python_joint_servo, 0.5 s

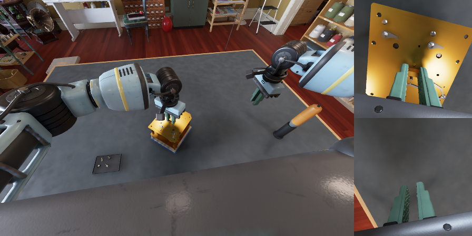R joints 100 66 -82 96 -95 88 -58, 492 -415 173, 0 0 -100, 100 -3 0, 14. L joints 102 6 -94 82 -98 83 -144, 481 -34 124, 0 -1 -100, 65 76 0, 18. Torso joints 449. Camera 161 -11 592, 57 -9 -82, -15 -99 0
right.servo_j([1.743, 1.149, -1.436, 1.680, -1.662, 1.531, -1.010])
right.gripper.move(0.014)
left.servo_j([1.788, 0.105, -1.644, 1.425, -1.717, 1.455, -2.518])
left.gripper.move(0.018)
torso.move(0.449)

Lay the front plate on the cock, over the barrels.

left.servo_j([1.785, 0.104, -1.645, 1.422, -1.718, 1.453, -2.519])
left.gripper.move(0.000)
